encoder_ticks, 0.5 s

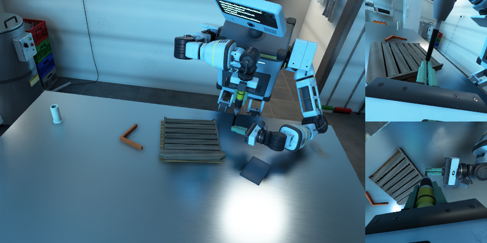R joints 132 8 -84 90 103 -98 84, 453 29 271, -1 0 -100, 0 100 0, 32. L joints 60 31 -40 96 119 -67 105, 453 38 112, -20 -97 -15, -98 20 0, 2. Torso joints 382. Base. Camera 1493 109 937, -74 -24 -63, -36 93 7
3550,2139,1092,3077,3225,936,3002,32,2726,2404,1590,3136,3401,1289,3245,2,382,0,0,2048

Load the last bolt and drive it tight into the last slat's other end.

3550,2138,1093,3083,3222,939,3009,15,2727,2404,1591,3137,3402,1289,3245,3,382,0,0,2048
